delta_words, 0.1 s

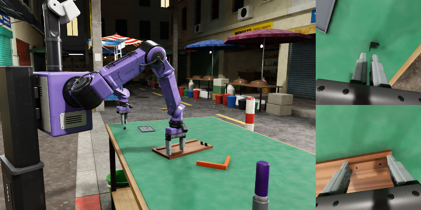R 87 410 1159, -1 100 0, -82 -1 -57, 75. L -250 397 1735, 1 100 -1, -83 0 -56, 12. Base. Camera 1203, 0 15 99, 100 0 0

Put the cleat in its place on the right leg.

R right 2 down 6 away 1 tipaway 0 close 10 L right 0 B500500500
